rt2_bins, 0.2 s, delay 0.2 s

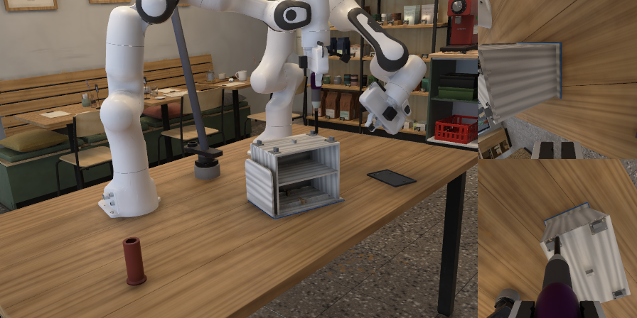R 431 129 1134, 0 1 -100, 75 -66 0, 36. L 520 314 959, -25 -67 -70, 23 66 -71, 6. Camera 1324 -1063 1343, -70 65 -30, 69 72 -6

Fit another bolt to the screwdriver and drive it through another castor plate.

0 128 129 127 128 128 128 170 126 135 114 145 90 73 229
